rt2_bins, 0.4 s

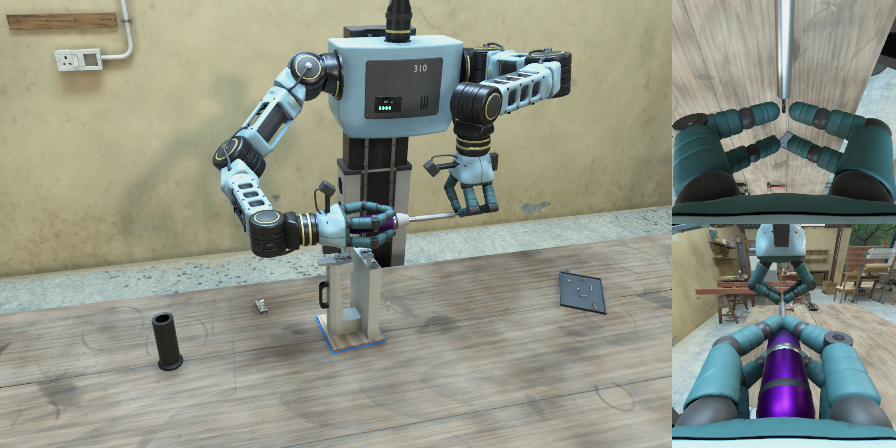R 522 -165 274, 2 100 1, 100 -2 -1, 0, tips 19 -6 129, 19 5 131, -19 11 130, -19 -12 131. L 522 -1 267, 0 6 -100, -100 1 0, 6, tips 19 11 109, 19 -11 109, -19 -11 109, -19 11 109. Base. Camera 1327 -441 709, -87 19 -46, 22 98 0

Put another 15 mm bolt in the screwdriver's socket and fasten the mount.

0 128 121 130 120 128 128 255 128 128 128 128 128 128 128 128 128 128 128 128 128 128 128 128 128 129 241 128 128 128 128 128 128 128 128 128 128 128 128 128 128 128
